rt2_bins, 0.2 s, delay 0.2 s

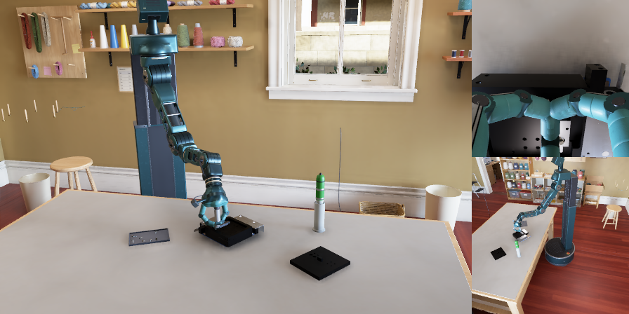R 629 122 811, 1 -2 -100, -100 3 -2, 0, tips 0 -8 136, 7 4 135, -6 4 135. Base. Camera 2071 -161 1548, -92 24 -30, 26 97 -3

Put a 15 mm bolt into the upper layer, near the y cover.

0 128 128 128 128 128 128 255 128 128 128 128 128 128 128 128 128 128 128 128
